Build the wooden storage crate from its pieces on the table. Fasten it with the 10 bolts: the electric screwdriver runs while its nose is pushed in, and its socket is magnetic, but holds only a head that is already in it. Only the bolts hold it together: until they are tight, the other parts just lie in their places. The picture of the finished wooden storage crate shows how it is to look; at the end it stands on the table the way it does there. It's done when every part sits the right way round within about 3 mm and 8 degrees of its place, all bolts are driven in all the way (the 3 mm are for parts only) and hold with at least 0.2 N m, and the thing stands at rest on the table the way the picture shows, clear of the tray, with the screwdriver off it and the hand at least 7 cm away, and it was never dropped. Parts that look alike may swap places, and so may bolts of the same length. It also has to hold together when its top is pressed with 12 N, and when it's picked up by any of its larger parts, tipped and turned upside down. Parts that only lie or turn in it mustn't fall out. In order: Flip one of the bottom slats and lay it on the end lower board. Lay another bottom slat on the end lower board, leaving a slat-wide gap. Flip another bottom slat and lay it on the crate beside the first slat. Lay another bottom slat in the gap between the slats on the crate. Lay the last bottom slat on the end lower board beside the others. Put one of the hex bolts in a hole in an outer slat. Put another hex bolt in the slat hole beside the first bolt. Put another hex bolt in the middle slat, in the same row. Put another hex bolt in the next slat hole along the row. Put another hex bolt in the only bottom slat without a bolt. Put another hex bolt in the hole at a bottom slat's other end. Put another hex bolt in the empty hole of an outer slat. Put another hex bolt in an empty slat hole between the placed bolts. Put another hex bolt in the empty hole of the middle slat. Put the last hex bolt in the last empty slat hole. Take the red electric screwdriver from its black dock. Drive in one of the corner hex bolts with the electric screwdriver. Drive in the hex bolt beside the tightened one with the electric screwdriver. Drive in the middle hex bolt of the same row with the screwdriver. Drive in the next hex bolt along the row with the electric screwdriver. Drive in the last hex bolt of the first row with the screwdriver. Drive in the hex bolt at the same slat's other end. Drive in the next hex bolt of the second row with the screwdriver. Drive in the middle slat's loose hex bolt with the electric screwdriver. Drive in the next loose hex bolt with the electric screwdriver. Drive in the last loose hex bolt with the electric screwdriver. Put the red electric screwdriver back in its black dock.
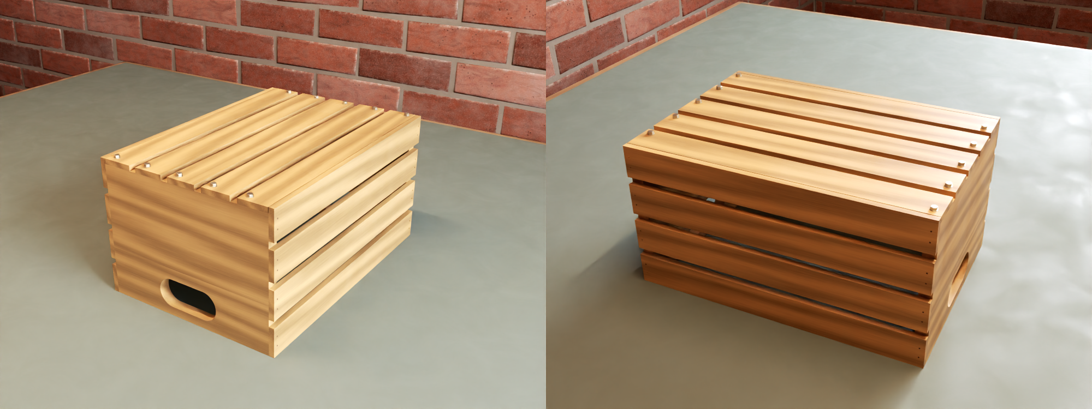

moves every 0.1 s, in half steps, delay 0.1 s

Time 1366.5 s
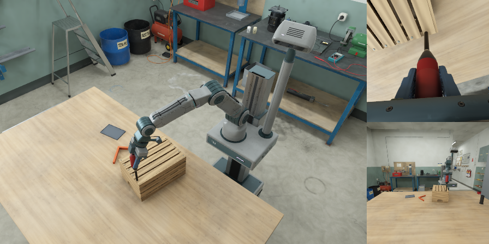C544 R442768454468594485543500410036e536697505

hold
hold
hold
hold
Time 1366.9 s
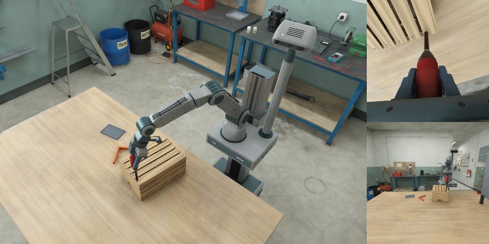C544 R442768454468594485543500410036e536697505

hold
hold
hold
hold
